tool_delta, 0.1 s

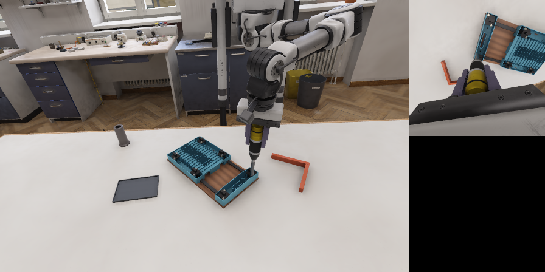R 116 388 498, -3 100 5, -94 -5 34, 33. Base. Camera 573, -5 58 81, 100 8 0

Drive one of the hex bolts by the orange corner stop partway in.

R500499499500500468490 B500500500
